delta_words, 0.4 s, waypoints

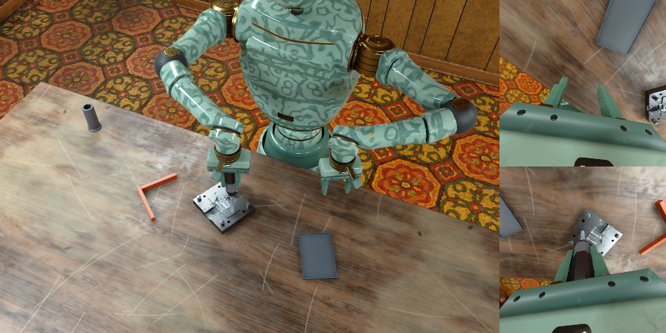R -73 1105 848, 0 100 0, -100 0 8, 29. L 228 1157 859, -1 100 0, -99 -1 -11, 56. Base. Camera 1279, -1 77 63, 100 2 0

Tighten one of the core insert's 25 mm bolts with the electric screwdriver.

R down 4 tipaway 0 close 10 L right 0 B500500500
